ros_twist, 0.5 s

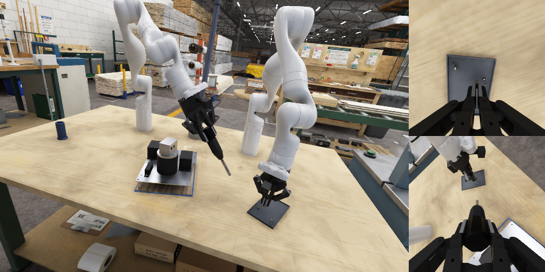R 467 178 234, -1 58 -82, 81 -47 -35, 34. L 503 422 49, 0 -5 -100, -34 -94 5, 2. Camera 1110 328 501, -89 -22 -39, -28 95 10

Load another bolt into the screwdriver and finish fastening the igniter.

right_twist: {linear: {x: 0.000, y: 0.000, z: 0.000}, angular: {x: 0.00, y: 0.00, z: 0.00}}
right_gripper: {position: 0.024}
left_twist: {linear: {x: -0.014, y: -0.043, z: 0.013}, angular: {x: -0.37, y: -0.09, z: -0.60}}
left_gripper: {position: 0.000}
